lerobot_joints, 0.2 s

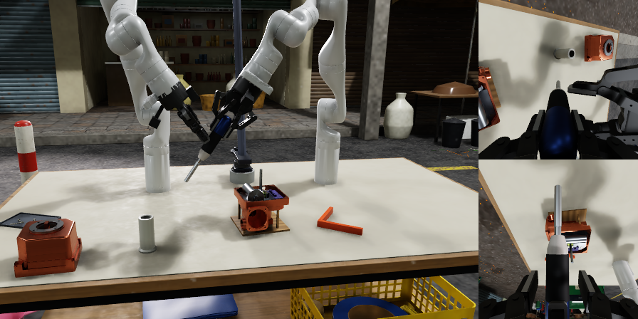R joints -31 23 -36 97 -25 65 -81, 476 -191 293, 0 58 -81, -100 0 0, 50. L joints 29 30 -11 76 -26 56 -25, 477 -136 309, 0 -56 -83, 0 -83 56, 32. Camera 1592 -265 513, -96 15 -25, 16 99 0
{"right_j1.pos": -31.0, "right_j2.pos": 22.9, "right_j3.pos": -35.5, "right_j4.pos": 96.6, "right_j5.pos": -24.8, "right_j6.pos": 65.0, "right_j7.pos": -81.5, "right_grip.pos": 59, "left_j1.pos": 28.6, "left_j2.pos": 30.3, "left_j3.pos": -10.6, "left_j4.pos": 76.1, "left_j5.pos": -26.3, "left_j6.pos": 55.5, "left_j7.pos": -25.2, "left_grip.pos": 37}

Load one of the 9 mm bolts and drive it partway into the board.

{"right_j1.pos": -33.8, "right_j2.pos": 21.2, "right_j3.pos": -33.4, "right_j4.pos": 95.6, "right_j5.pos": -23.7, "right_j6.pos": 69.4, "right_j7.pos": -82.0, "right_grip.pos": 52, "left_j1.pos": 28.5, "left_j2.pos": 30.2, "left_j3.pos": -10.7, "left_j4.pos": 76.2, "left_j5.pos": -26.4, "left_j6.pos": 55.5, "left_j7.pos": -25.1, "left_grip.pos": 26}
